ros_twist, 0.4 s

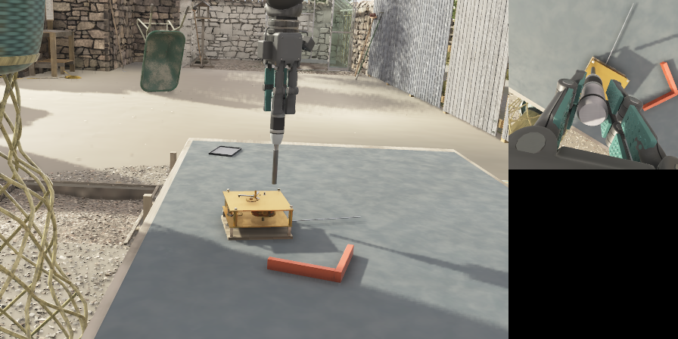R 695 -7 258, 1 1 -100, 38 -92 0, 30. Camera 646 -1186 428, 0 97 -26, 100 1 5

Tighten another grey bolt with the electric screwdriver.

twist: {linear: {x: 0.006, y: 0.006, z: -0.005}, angular: {x: 0.00, y: 0.00, z: 0.00}}
gripper: {position: 0.010}
